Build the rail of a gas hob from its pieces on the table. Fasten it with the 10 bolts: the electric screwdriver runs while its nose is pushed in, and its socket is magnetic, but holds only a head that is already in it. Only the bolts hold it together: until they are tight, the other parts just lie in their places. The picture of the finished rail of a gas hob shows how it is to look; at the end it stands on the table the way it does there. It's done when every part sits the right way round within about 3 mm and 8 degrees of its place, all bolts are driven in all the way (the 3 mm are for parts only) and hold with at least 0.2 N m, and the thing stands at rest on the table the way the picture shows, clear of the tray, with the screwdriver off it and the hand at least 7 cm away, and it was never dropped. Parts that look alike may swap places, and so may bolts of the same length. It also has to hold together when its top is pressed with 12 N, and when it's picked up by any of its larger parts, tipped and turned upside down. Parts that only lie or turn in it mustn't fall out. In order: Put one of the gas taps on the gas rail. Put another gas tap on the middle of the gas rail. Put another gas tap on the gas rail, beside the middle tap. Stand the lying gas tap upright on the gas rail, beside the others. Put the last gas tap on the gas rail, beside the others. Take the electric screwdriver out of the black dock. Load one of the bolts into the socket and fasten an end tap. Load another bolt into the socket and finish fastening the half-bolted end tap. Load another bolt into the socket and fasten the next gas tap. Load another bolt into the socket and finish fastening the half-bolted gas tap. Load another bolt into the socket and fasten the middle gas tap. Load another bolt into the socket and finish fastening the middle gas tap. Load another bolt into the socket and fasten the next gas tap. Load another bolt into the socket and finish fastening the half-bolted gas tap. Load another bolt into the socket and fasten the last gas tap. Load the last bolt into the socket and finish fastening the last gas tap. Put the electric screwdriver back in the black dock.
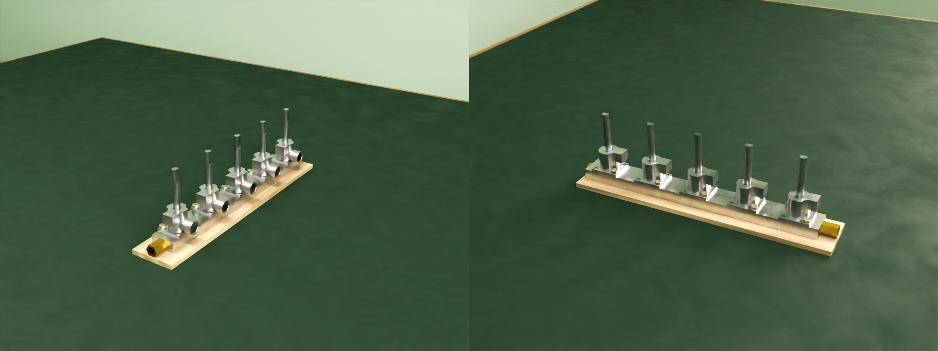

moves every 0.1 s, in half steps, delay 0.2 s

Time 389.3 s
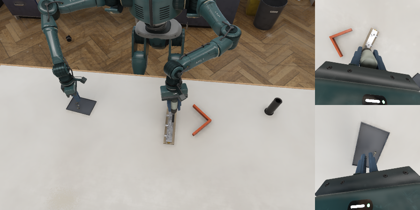C559 R379745410503599490525489404009e363656482 L509710372503597475401500487032e570657430

R471518497509500523500
R484524500506500515500
R492516501
hold
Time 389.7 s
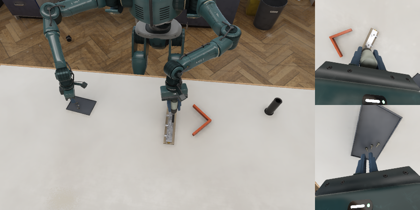C559 R373749410487599496528500404009e365658478 L509711372503597476401500487032e570659430

hold
hold
L500498502
hold
hold
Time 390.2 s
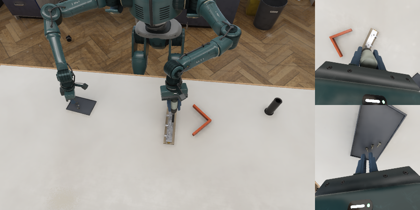C559 R372750410485599496528501404009e366659477 L509711372503597476401500487032e570658430

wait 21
R500504500500498500500 L500500500
R500514500500494500500 L500504500
R500522500500492500500e500518498 L500510500
R500522498500494500500 L500512500
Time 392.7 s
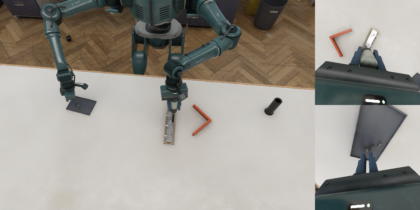C559 R372751410485599496529501404009e366659477 L509711372503597476401500487032e570658430

R500518500 L498512500
Re500510502 L498508500
R500504500500500500491 L498510500
L498508498
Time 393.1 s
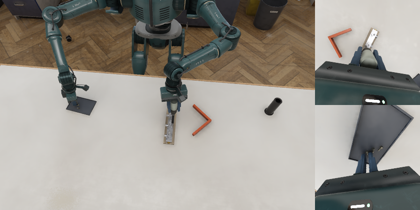C559 R373755410485599496532501405009e366663476 L509714372503597476401500487032e570660430

L500506498
L502500498
L502498502
hold
